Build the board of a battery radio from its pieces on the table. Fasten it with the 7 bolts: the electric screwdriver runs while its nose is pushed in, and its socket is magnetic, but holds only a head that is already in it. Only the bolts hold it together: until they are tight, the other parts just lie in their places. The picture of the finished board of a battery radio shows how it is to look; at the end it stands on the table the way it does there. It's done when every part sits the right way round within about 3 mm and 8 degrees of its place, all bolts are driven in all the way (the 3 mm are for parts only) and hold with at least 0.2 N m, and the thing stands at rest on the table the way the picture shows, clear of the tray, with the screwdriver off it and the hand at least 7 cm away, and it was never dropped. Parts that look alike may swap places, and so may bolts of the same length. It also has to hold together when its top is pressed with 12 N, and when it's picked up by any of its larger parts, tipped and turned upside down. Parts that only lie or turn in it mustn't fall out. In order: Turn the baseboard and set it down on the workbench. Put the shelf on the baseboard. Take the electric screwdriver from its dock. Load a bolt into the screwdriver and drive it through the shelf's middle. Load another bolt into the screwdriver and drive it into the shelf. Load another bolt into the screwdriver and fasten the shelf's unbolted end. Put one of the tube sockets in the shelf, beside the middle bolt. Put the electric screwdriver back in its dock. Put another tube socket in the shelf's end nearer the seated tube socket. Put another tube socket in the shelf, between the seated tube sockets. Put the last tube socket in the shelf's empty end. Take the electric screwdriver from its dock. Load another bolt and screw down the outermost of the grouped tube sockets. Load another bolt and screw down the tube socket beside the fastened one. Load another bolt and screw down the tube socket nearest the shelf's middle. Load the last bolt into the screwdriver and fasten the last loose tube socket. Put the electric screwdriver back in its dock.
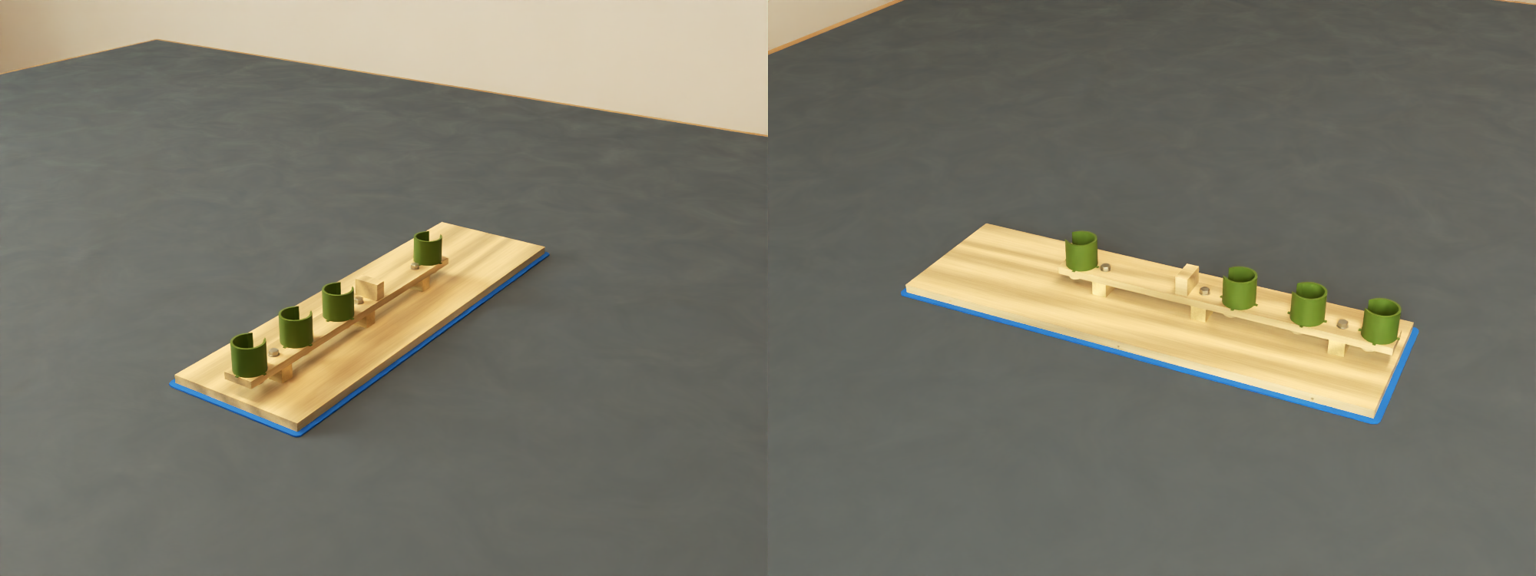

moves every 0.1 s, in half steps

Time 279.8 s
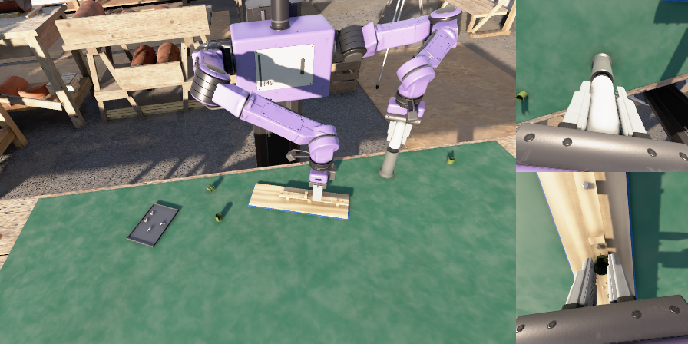C543 R531688416500600500523500597019e458601442 L595659445500600500408500540032e642599514

R500502500500500500510
hold
hold
R500498500 L498496502
R500492502 L498490502
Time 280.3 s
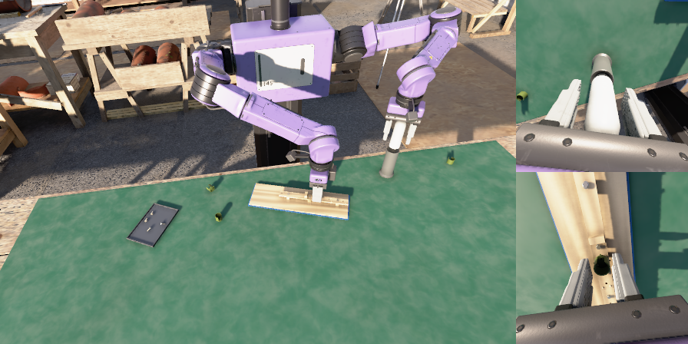C543 R531688416500600500523500597029e458601442 L595659445500600500408500540056e642599514

R500482500 L498476500
R498468500e492490501 L500458500
R498456500 L500438500
R498448500 L500420500
R500446500 L500406500e494472499
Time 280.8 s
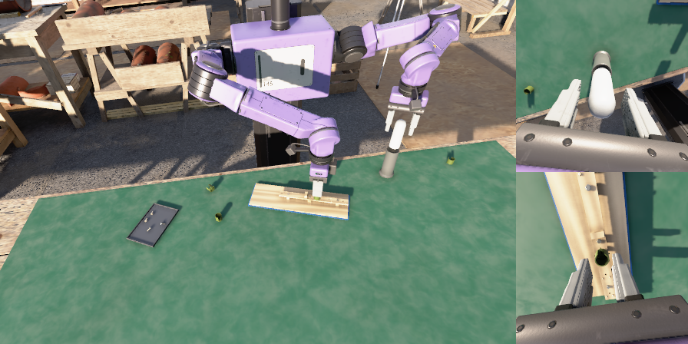C543 R531681416500600500523500597029e457599443 L595649445499600500408500540056e641597515

R500448500 L502400498
R502458502 L511404491502498500482
R500470502 L524416482504496500500
R500482500 L544434464506492499500
L566454447508488499500
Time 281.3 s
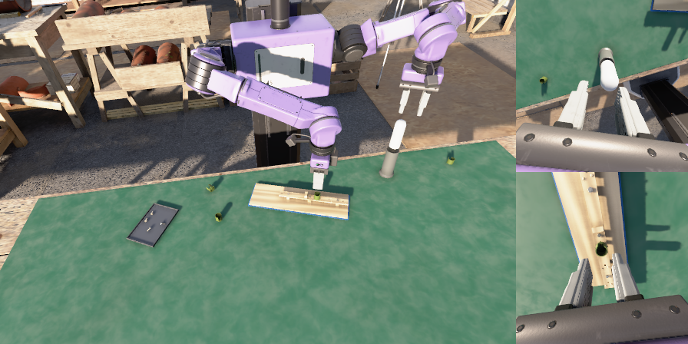C543 R531674416500600500523500597029e456594443 L600632442500600501407499538038e639590514

L586474433510484499500
R500500500 L598492430510480499500
L601508436510480497500
L600522450510480497500
L596532466510480497500
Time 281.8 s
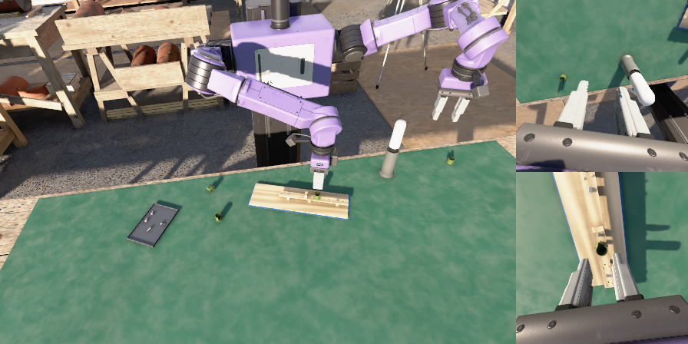C543 R531674416500600500523500597029e456594444 L618631429499600509403497525038e635585506

L592544482508482497500
L589556497508482497500
L583568517508482497500
L579576535508482497500e524546521
L573586552509484495500
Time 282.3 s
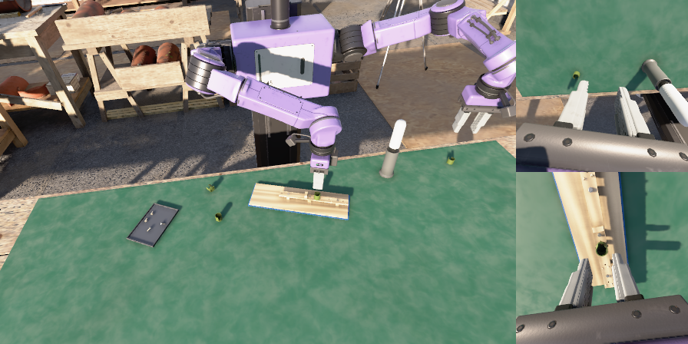C543 R531674416500600500523500597029e456594444 L635643431499599515401497513038e637590505

L570594564509486495500
L565600573509486495500
L560600577508486497500
L556596574508486497500
L549586568508488497500
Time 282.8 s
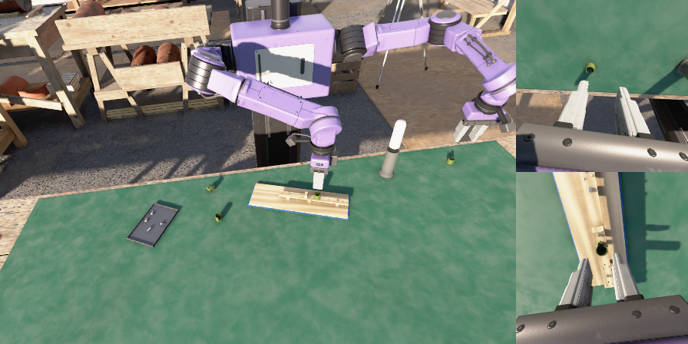C543 R531674416500600500523500597029e456594444 L648662445499598521400499503038e643602515

L540572557506490499500
L532554544504492498500
L523538531
L514522518502496498500
hold
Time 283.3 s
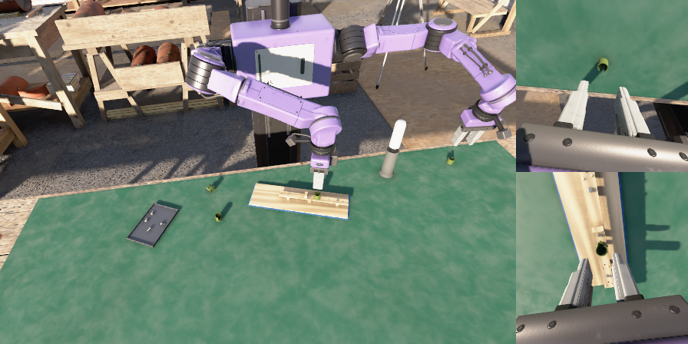C543 R531674416500600500523500597029e456594444 L653671452499597523400500498038e644610522

hold
hold
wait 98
L500502502
L500506502496498500500
L500514502492494499500
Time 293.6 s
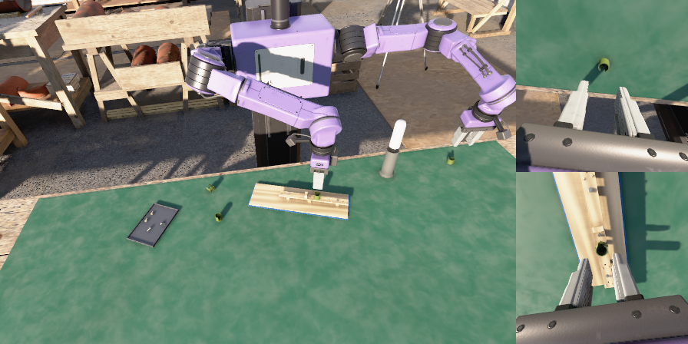C543 R531674416500600500523500597029e456594444 L653672453499597524400500497038e644610522

L500526504486488497500
L499538506480482496500
L499552508474476495500
L497560508472472497500
L497562508474474497500
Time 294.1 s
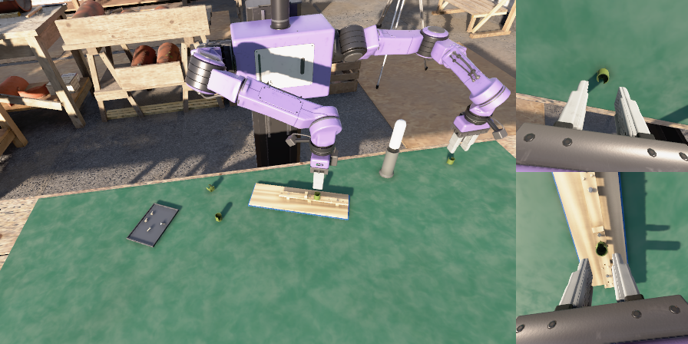C543 R531674416500600500523500597029e456594444 L653681454500600509401501483038e644619530

L498558504478480500500
L500552504486488499500
L500546502492494499500
L500538502496496500500
L498530500
